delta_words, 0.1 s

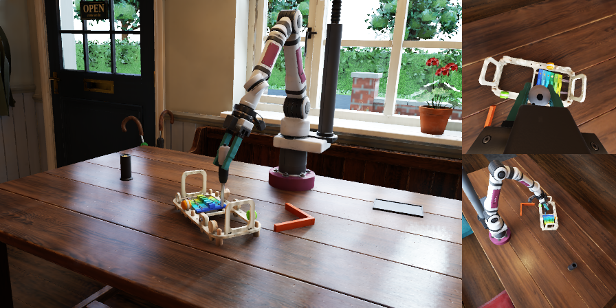R -17 308 1106, -38 89 -26, -56 0 83, 35. Camera 471, 1 24 97, 100 -3 0

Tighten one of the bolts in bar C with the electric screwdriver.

R down 3 tipaway 0 close 34
